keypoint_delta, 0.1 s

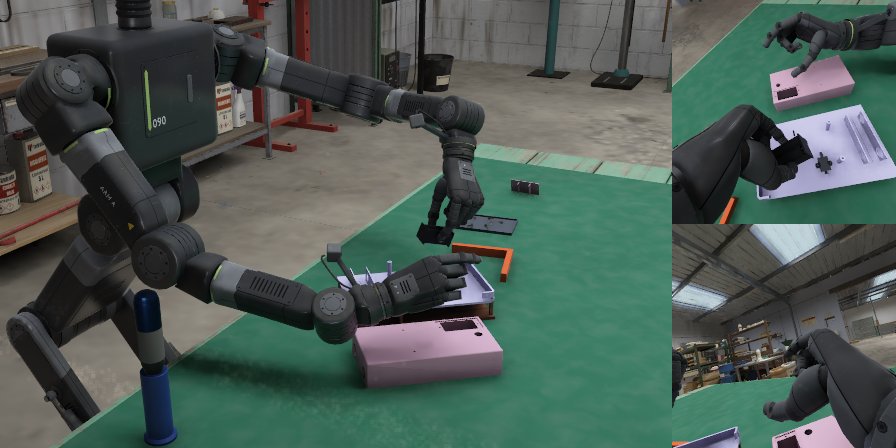R 193 567 1219, 74 23 63, 59 -67 -46, 47, tips 15 4 124, 15 89 125, 6 43 74, -10 40 66, -21 39 60. L 185 574 1419, -37 93 1, -36 -16 92, 15, tips 14 -26 124, 15 -67 126, 7 -45 63, -10 -43 56, -22 -41 51. Base. Camera 719, 0 37 93, 100 1 0

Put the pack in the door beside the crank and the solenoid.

R500500500503497498497503502t500500500i500500500m500500500r500500500l500500500 L478516517562520481547510505t502486497i503515496m500500500r500500500l500500500 B500500500
